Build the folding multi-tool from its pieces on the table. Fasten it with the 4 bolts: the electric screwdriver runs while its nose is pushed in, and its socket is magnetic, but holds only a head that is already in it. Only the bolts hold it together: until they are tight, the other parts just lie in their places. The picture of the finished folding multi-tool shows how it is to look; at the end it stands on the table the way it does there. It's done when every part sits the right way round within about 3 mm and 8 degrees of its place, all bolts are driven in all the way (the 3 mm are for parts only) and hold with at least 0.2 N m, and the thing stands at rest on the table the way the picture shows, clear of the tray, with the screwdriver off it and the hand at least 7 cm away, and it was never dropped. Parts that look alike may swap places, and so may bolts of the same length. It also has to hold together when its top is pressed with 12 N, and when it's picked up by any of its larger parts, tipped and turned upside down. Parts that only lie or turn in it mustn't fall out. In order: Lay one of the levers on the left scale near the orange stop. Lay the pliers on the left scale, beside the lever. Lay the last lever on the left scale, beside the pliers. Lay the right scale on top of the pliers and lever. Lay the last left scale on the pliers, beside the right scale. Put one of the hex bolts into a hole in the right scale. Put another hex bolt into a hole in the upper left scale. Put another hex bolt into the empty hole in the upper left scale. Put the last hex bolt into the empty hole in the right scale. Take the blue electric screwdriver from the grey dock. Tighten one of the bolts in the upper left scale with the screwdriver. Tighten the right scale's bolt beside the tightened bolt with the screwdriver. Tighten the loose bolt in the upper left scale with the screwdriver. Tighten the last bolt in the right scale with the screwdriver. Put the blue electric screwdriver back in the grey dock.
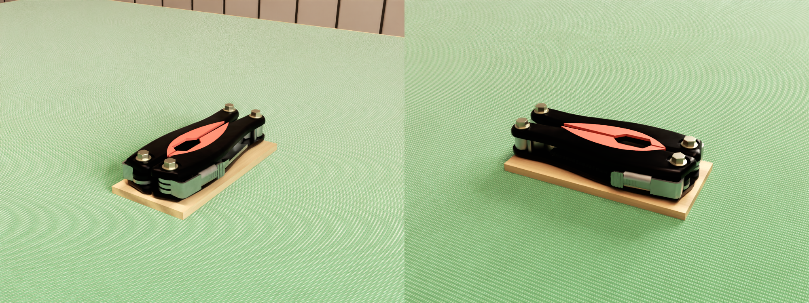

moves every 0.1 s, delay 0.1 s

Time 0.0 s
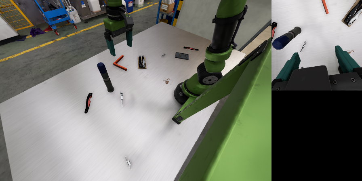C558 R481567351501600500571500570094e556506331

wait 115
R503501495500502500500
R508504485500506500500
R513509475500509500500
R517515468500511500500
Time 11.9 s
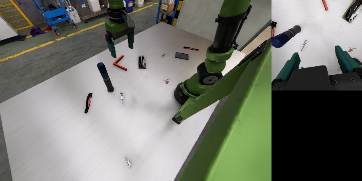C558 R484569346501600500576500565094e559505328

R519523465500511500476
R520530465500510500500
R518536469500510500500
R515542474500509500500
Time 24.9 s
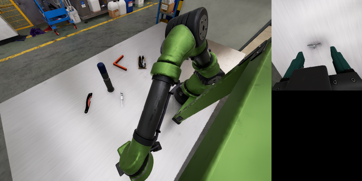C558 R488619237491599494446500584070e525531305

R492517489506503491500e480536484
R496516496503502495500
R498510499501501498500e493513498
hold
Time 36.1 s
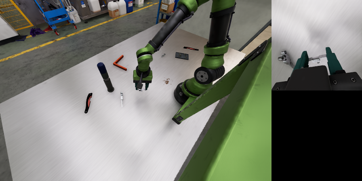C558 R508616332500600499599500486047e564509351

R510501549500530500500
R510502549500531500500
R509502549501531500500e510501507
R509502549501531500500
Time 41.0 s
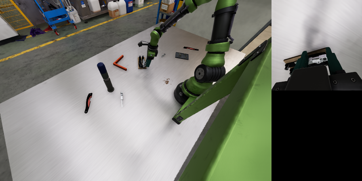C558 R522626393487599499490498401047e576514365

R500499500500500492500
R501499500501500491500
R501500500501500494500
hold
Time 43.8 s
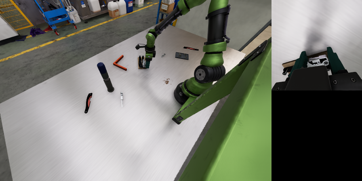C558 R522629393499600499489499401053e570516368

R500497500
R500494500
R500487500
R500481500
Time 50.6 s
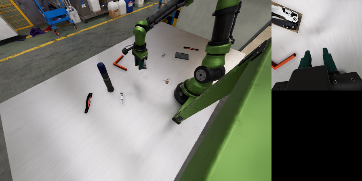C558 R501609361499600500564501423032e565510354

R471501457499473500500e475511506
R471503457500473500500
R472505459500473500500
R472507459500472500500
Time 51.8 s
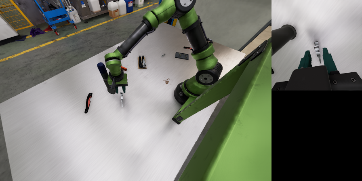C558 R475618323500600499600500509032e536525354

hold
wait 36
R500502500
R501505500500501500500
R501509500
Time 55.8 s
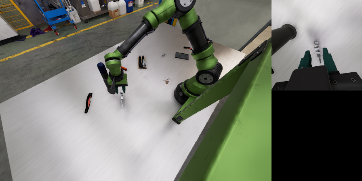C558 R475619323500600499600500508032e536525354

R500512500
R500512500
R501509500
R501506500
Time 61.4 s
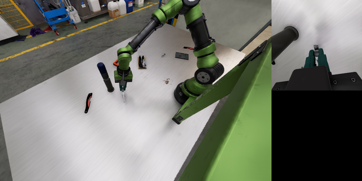C558 R478620332479596481593526527011e554527373

R508501530489483525500
R508503529491485525500
R507505525493487524500
R505507520494489521500
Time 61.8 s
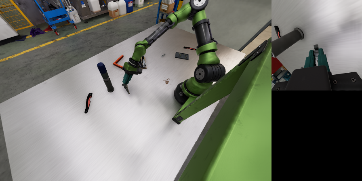C558 R481621344453578459568561540011e577546393

R503508513496492516500e532555521
R502509507498495511500
R501508503
R501507501500499501500
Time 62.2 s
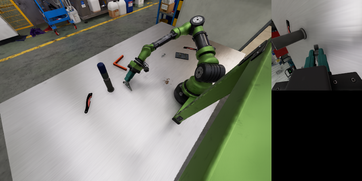C558 R483624349442565450549576542011e586563399

R500506500
R500504500500500500515
R500502500499500500510
hold
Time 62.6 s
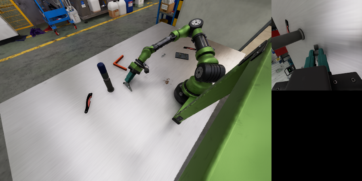C558 R483627349442565450548576543011e586565399

R500499500500500500500
hold
R500500500
R501501501
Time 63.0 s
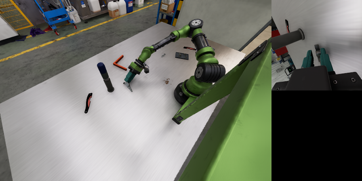C558 R483626349442564450548577543021e586565399

R502502502
R503503503
R504503504
R505503504
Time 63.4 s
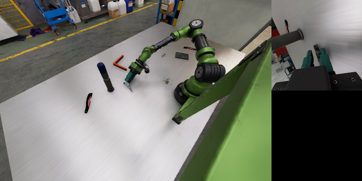C558 R483627350442564450548577543021e587565399

R504501503
R504500503
R504499504
R504499504
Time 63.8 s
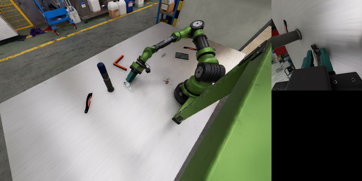C558 R485628351442564450548577542021e590566399

hold
R501500501
hold
hold
hold
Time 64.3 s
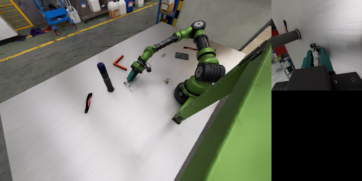C558 R486628352442564450548577542021e591566399

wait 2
R500500500500500500531
R499498500502501496500
R498494500506502490500
R496493500511503483500
R494494500514504478500e454440476
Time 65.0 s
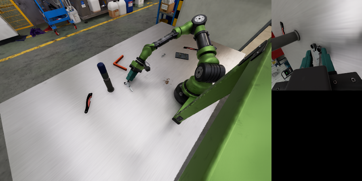C558 R486626352451576457560565547040e583552396

R492496500516506476500
R492498500518506475500
R492499500518506476500
R493500501517506478500e451482464
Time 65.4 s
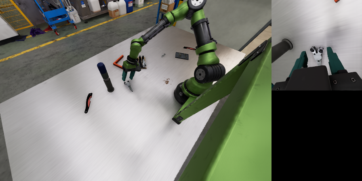C558 R482625352481596482581526553052e559533381

R495500501515505483500
R497500500511504487500
R498501500507502493500
R499501500503501497500
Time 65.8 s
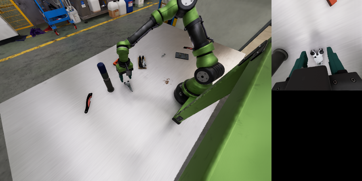C558 R481625352500600499587501550052e546530371

hold
hold
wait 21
R500501500500499500500
R499504499499498500500
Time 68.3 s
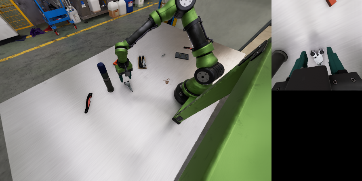C558 R480625352501600500587500550052e546530371

R498508499499498500500
R499511500
R500512501500499500500
R500511500
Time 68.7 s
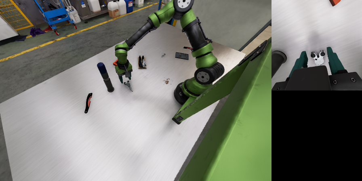C558 R480629352501600499586500551052e544533372

R500509500
R500507500
R500504500
hold
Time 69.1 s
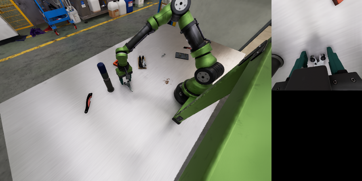C558 R480632352501600499585500552052e543534372

hold
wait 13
R501500499
R501500499500500500460
R501500499500500500460
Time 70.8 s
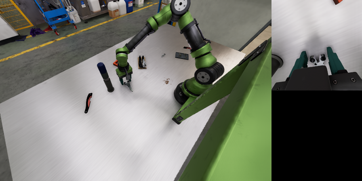C558 R480632352501600499585500552052e543534372

R500500500500500500460
R500500500500500500460
R500500500500500500490
R500500500500500500490
R500500500500500500490
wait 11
R500499500
R501490503500501500500e506497502
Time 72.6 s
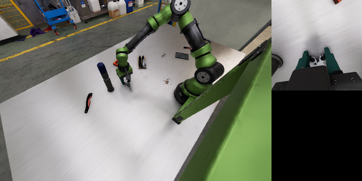C558 R480632352501600499586500552041e543534372

R503479508500502500500
R508472519500505500500
R513471529500507500500
R517476538500508500500
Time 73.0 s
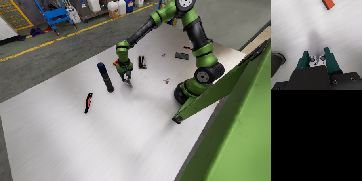C558 R483623358500600499588500547041e551528372

R519482542500509499500e527492507
R521488545500509499500
R522491547500509500500
R522494549500509500500
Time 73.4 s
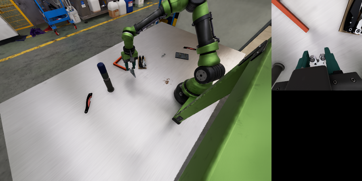C558 R491616376500600499593500536041e563525375

R522497549500509500500e519502509
R521499547501509500500
R520500545501509500500
R520503546500509499500e511509511
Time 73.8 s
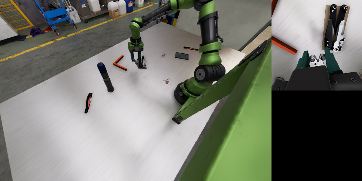C558 R500615397500600499597500523041e570526379

R519506546500510500500
R518509543501509500500
R516510537501508500500
R512513528500507500500
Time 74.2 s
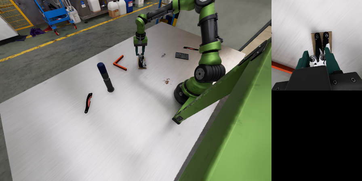C558 R508617414500600499599500511041e572530383

R507513518500506500500
R503508508
hold
R500500500
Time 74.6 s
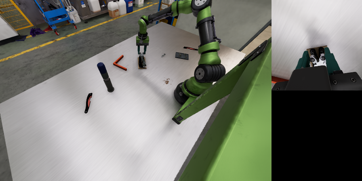C558 R511622422500600499600500503041e573534386

hold
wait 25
R500501500498500500500
R499505500493499500500
R498508500491499500500e498518512
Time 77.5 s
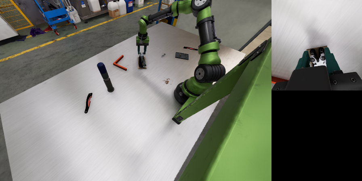C558 R511623422500600497600500503041e572536387

R499508501494499500500
R500506501
R500505501
R500504500
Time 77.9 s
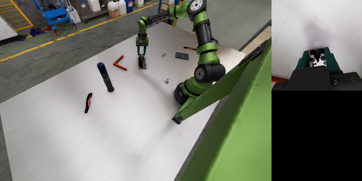C558 R511626422500599490600500504041e572540389

R501502500
R501501499
hold
R500501498501500500500
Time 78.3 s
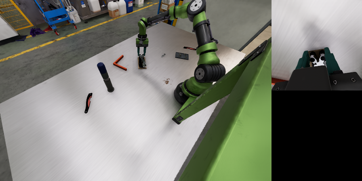C558 R511627422500600490600500504041e572540390

R500501498502500500500
R500500499503501500500
R500500499504501500500
R500500500505501501500
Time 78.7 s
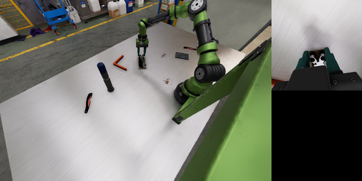C558 R511627422500600494600500503041e572538388

hold
R500499500501500500500
hold
hold
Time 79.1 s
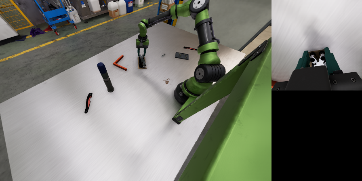C558 R511627422499600498600501503041e573537388

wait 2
R500501500
R500502500
R500502500500501500500
R500502500
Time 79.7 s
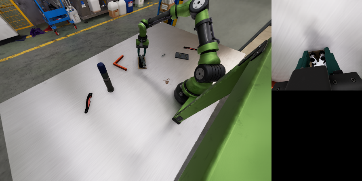C558 R511627422499600498600501503041e573537388

R500502500500499500500
R499502500500497500500
R499502499
R499502500
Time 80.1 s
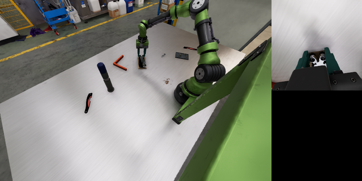C558 R511628422500600499600500505041e573538388

R500502500
R500502500499501500500
R501501500500502500500
R502500500
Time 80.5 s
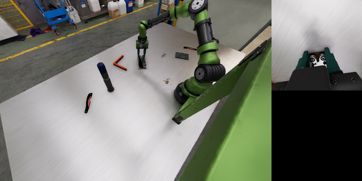C558 R511629422500600498600500504041e572538388

R502501500500500500500
hold
R500500500
hold
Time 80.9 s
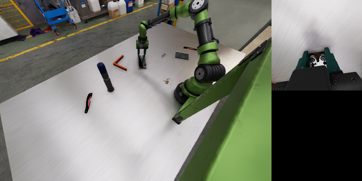C558 R511629422500600499600500504041e572538388

hold
hold
hold
hold
hold
R500500500500500500514
R500500500500500500506
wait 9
R500497500
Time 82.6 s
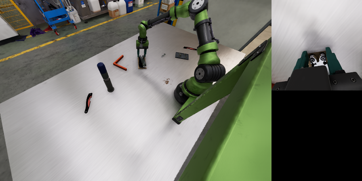C558 R511629422500600498600500504047e572538388

R500493500
R500486500
R500481500
R500485501
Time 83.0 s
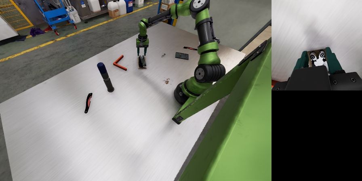C558 R511625422500600499600500504047e573537387

hold
hold
R500500500
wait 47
R502497500500501500523
R507488500501505499500
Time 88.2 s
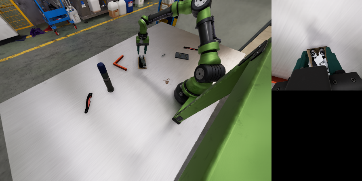C558 R512622422500600498600500503047e573534386

R515481500502511497500
R528481500503519496500e514480486
R540484501505526495500
R548489500506528495500
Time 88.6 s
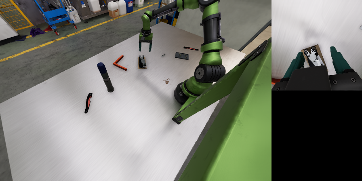C558 R523614423505600503597496477070e578526380

R553493499506529495500
R554498500507530495500e517481479
R550502500508529496500
R544506501508526497500
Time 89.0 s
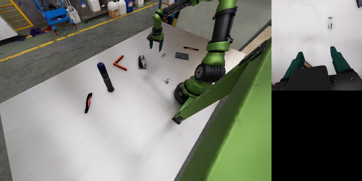C558 R545613422514598509578495438070e585517371

R535508501508523497500e498490486
R524509500506518498500
R513508499504512499500
R506505500502506499500
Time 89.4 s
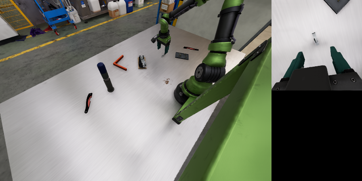C558 R556617422520597514558499419070e585515367

hold
hold
hold
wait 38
R501500501501502503500
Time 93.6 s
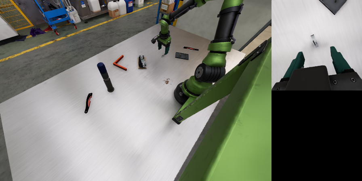C558 R557617422521597514557499418070e585515367

R501500501501507509500
R502500502500513514500e507495492
R503500502498518516480e502495492
R503500503496523514500e498498496
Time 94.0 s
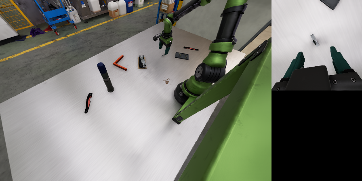C558 R558617423506599511540508409070e587513364

R504500505493527510500
R504501505493529505500
R505501505494530501500
R505501505498529502500
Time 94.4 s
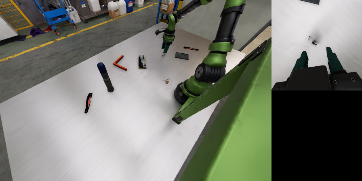C558 R559617425499600501499501400050e586515367

R505502505504529506500
R504503504509526511500
R503503503513522516500e507489482
R502502502513516517500e507491483
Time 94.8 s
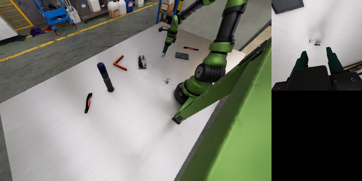C558 R561619427486598514460508409050e588512363

R502502502510510514500
R502502502507507511500e512498495
R501501501506506510500
R500501500507505511500
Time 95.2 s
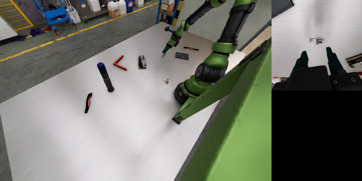C558 R561619427472591529447510416050e593511359

R501502500506504510500
R501502501505504509500
R500501501505504510500
R500501500506503510500
